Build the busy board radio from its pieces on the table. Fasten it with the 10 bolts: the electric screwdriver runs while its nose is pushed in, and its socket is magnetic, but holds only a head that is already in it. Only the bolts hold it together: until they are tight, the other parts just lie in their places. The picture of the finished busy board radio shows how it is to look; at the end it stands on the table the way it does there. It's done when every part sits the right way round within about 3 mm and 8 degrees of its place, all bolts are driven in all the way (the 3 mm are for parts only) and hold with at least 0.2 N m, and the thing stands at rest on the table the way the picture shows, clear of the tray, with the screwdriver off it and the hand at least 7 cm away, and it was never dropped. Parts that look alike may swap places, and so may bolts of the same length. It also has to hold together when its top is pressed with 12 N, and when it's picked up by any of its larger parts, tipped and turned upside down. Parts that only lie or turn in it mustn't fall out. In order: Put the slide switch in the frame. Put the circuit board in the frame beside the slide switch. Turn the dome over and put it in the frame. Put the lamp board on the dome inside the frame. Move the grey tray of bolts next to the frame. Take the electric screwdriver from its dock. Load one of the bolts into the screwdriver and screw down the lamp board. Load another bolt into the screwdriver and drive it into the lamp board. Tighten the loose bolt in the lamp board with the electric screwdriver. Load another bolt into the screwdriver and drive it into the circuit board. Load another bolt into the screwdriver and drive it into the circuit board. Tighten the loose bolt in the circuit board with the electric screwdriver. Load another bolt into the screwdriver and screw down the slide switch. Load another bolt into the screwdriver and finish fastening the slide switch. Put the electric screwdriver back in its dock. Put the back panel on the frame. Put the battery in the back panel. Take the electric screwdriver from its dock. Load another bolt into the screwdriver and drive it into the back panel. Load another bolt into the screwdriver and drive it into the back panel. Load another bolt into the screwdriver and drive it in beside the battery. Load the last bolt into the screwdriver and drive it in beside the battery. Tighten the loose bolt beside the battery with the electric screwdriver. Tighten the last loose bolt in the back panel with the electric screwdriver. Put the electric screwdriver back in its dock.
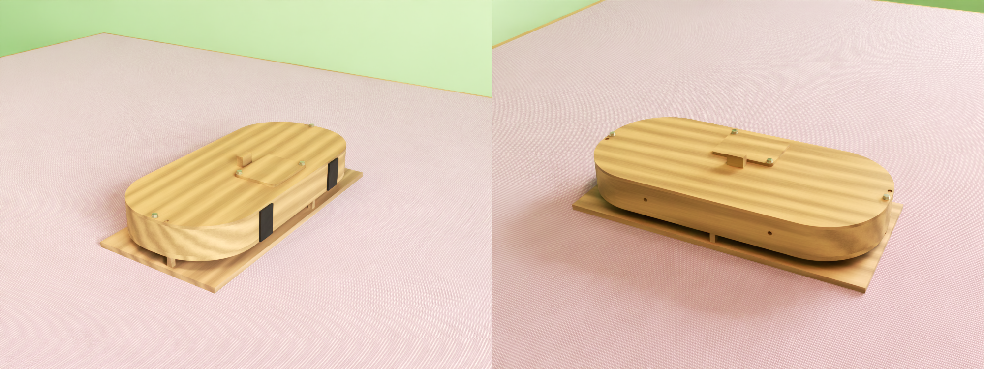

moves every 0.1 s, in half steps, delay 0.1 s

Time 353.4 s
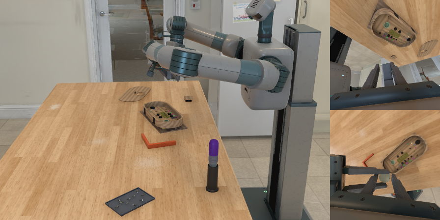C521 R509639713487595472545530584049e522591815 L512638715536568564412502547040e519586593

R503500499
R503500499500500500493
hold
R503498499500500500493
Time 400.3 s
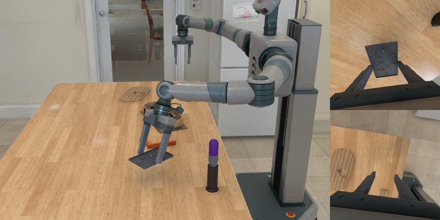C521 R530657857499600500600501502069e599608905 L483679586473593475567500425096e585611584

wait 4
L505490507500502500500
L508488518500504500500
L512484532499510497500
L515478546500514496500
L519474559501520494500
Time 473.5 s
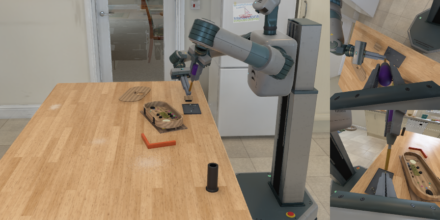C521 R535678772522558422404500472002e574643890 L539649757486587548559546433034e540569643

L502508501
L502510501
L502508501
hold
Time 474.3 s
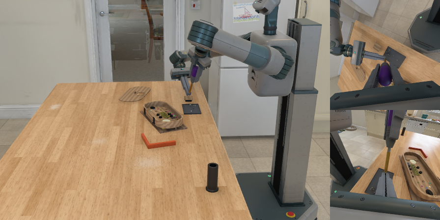C521 R535678772522558422404500472002e574643890 L539652757486587548559546434034e539571644

L503498502
L502496504
L500496504
hold
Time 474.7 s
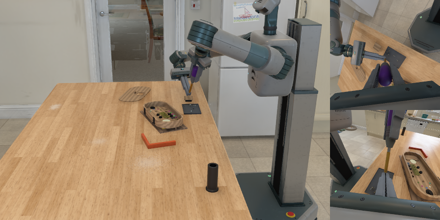C521 R535678772522559422404500472002e574643890 L539652758486587548559546434034e539571644

L500498500
L502498497
L503500495
L504500493
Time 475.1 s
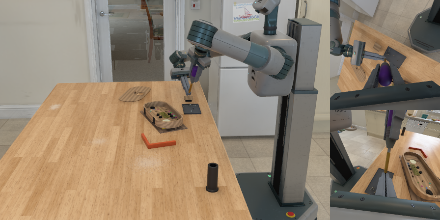C521 R535678772522558422404500472002e574643890 L539652758486587548559546433034e539571645

hold
L505500496
L505500499
L504498500
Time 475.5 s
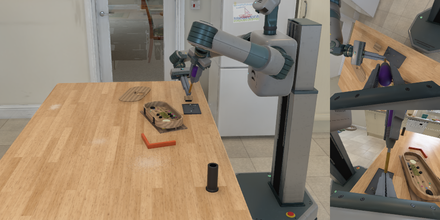C521 R535678772522559422404500472002e573643890 L539652758486586549559547434034e539572643

hold
L502496501
hold
hold
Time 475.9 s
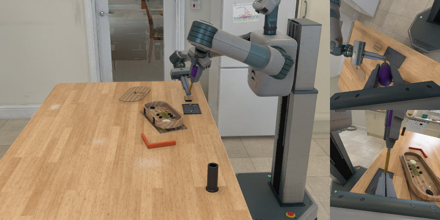C521 R535678772522559422404500472002e574643890 L539652758486587548559546434034e539571644

L501498498
L500498496
hold
L503500495
hold
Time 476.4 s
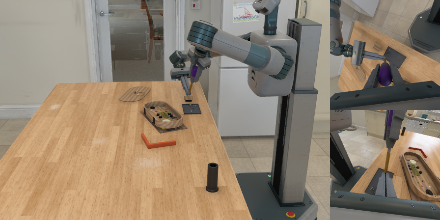C521 R535678772522558422404500472002e574643890 L539652758486586548559546434034e539572644

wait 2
L504498498
L503498499
hold
L503502502
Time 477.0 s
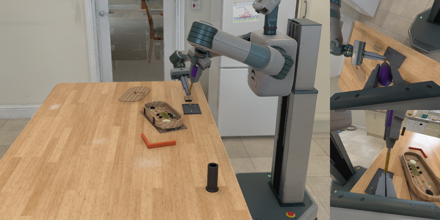C521 R535678772522559422404500472002e574643890 L539652758486586549559547434034e539572644

L502504504
L502506504
L501506503
L501508503
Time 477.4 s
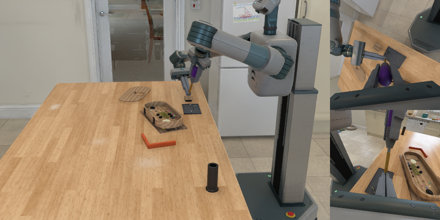C521 R535679772522559422404500472002e574643890 L539652758486587548559546434034e538572645

Le496502507
L502506501
hold
L504498498
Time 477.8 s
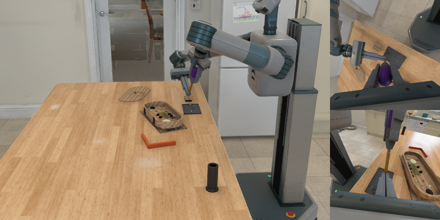C521 R534679772522559422404500472001e574643890 L539653758486587548559546434034e538571645

L504494493
L504492493
L502492497
hold
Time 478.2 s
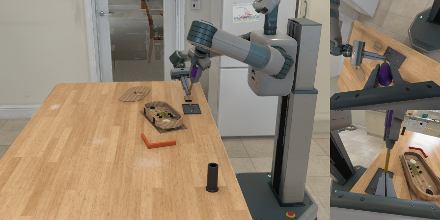C521 R535678772522559422404500472002e574643890 L539652758486587548559546434034e538571644

L503496499
hold
hold
hold
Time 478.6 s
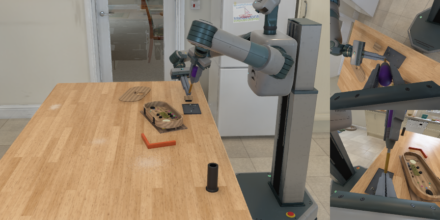C521 R535678772522558422404500472002e574643890 L539652758486587548559546433034e538571645

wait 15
R501498498500500500514
R501498498500500500512
hold
hold
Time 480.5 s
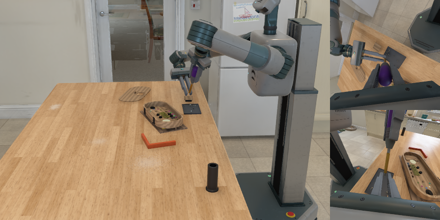C521 R534678772522558422404500472014e574643890 L539652758486587548559546433034e538571644

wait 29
L502494497
R501496503 L503490495
R500494509501502498517 L503482490
R494486510505506491500 L502472480498500499500
R486480508509514480524 L499466469496500500500
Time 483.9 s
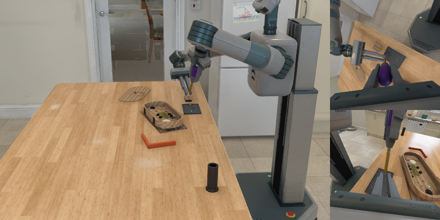C521 R534678772522558422404500472019e574643890 L539651757486587548559546433034e539571644

R475472491516528461500 L485466450492502498500
R468468471521542443511 L467472433486504497500
R463466447527556428500 L445482415478506494500
R461466432531566417511 L428490404472508493500e518506464
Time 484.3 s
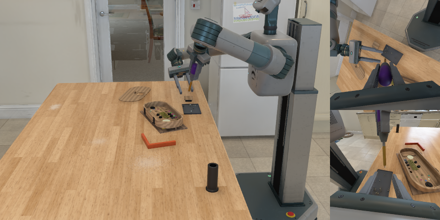C521 R531674772523559423403520486054e570641888 L537646751488589544559543431034e543569638

R459468423535572410500 L416494397468508491500
R459472419536576408512 L412498392466508492500
R460476417536576408500 L408500390466508492500
R460482417538578409511e420454431 L409504388466508492500e496508500
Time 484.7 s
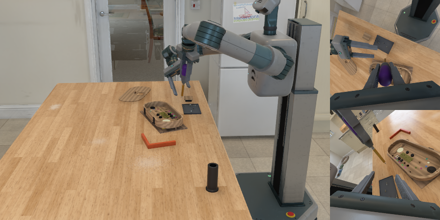C521 R524669760524562425427562527077e557636879 L524646735494595529557527423034e545570632

R460486417537578411500 L412508392468508491500
R460490417539580412511 L417512400468508491500
R459494419539580412500 L432522417473506494500
R459500419539582412512 L446532437480506495500
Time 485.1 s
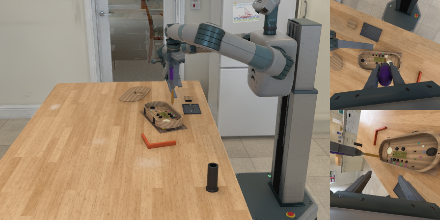C521 R517667747525564428485576563099e544629868 L509647718500599512554510416034e544572632

R458504421538584413500 L467542461487504499500e483520513
R460510420539584416511 L484550479491502500500
R460516420538582418500 L496552491
R461522423537580422506 L501550498
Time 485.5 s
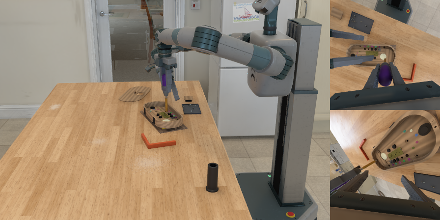C521 R510668734526567430551552569122e534621855 L502654709503600502552501415034e542575634

R467532428531570433500 L503540499
R477540436526558446500 L503530499
R489550447518540464500
R499552458510524478500 L503504502
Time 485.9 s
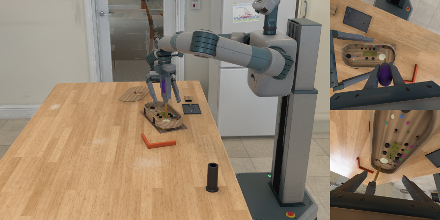C521 R504673721526569433588511546128e527617841 L502662709503600501552500415034e540579634

R503550470506512490500
R507546479
R505534487
R504522493
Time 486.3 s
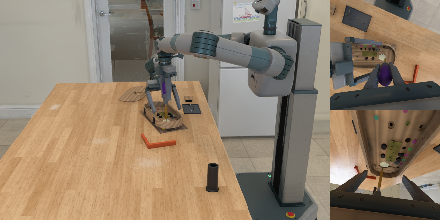C521 R503682715526570434593500536128e525619834 L502662709503600501552500415034e540579634

R504512498
R503508499
hold
hold
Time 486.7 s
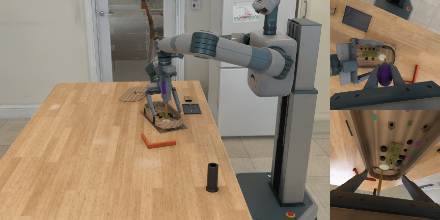C521 R503685714526570433593500536128e525621834 L502662709503600501552500415034e540579634

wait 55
L500498500
L498498499
L497500498
L497500498
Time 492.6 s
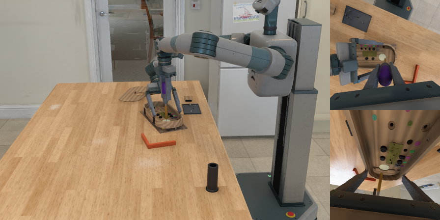C521 R503685714526570433593500536128e525621833 L502663709503600502552500415034e540579634

L498500499
L500502500
L502504501
L502506501
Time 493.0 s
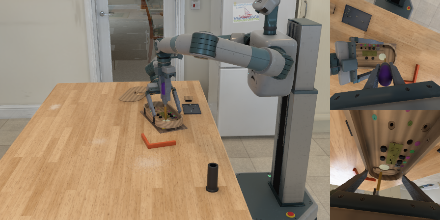C521 R503685714526570433593500536128e525621833 L501663709503600501552500415034e540580634

L502504501
L500502500
L498500499
L499498497
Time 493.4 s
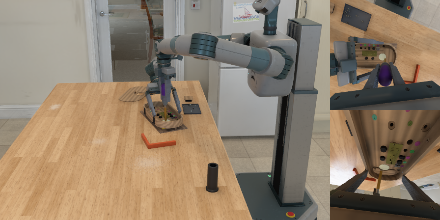C521 R503685714526570433593500536128e525621833 L501664709503600501552500415034e539581634

L502498497
L504498498
L505498499
L506498501e500496504
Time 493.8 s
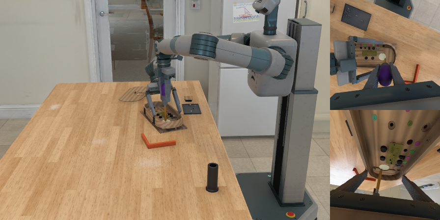C521 R503685714526570433593500536128e525621833 L501664709503600502552500415034e539581634

Re499498497
L504500505
hold
L498500503
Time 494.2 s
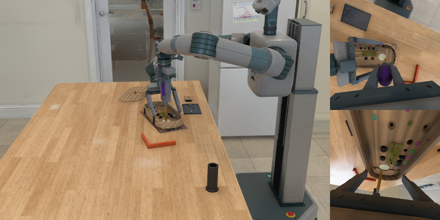C521 R503685714526570433593500536128e525621833 L501664709503600501552500415034e540580634

R502498501500500500500 L500496500
hold
hold
L504496500
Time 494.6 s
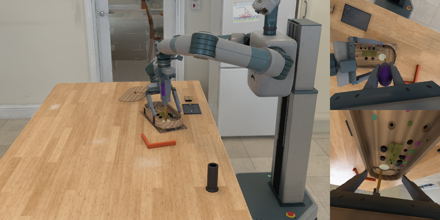C521 R503685714526570433593500536128e525620833 L501665709503600502552500415034e539580635

hold
hold
hold
hold
